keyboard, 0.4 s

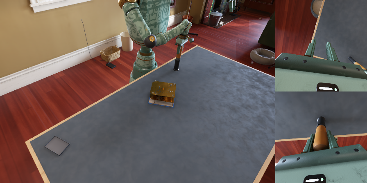R 336 689 1228, -2 100 4, -64 2 -77, 37. L 730 424 1402, 31 94 -13, -66 12 -74, 33. Base. Camera 866, 0 68 74, 100 0 0

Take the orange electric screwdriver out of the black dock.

R> r48 s3 x10
